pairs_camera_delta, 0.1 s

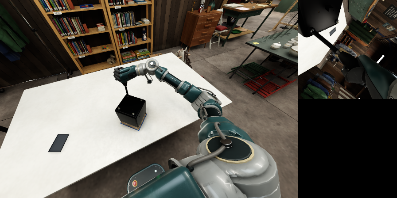R -197 -147 578, -85 -33 41, -50 75 -43, 0, tips 36 65 102, 20 35 72, 5 34 72, -9 30 68, -20 28 66. Base. Head -25 52. Camera 714, 0 -61 -79

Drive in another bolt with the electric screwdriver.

position x=+0 y=+7 z=+0 rotation rx=+2.0 ry=-0.1 rz=+0.0 thumb thumb_x=-3 thumb_y=+8 thumb_z=-5 index index_x=+1 index_y=+7 index_z=-18 middle middle_x=-1 middle_y=+9 middle_z=-19 ring ring_x=-2 ring_y=+12 ring_z=-21 little little_x=-2 little_y=+11 little_z=-19 | base forward=+0 left=+0 turn_left=+0.0
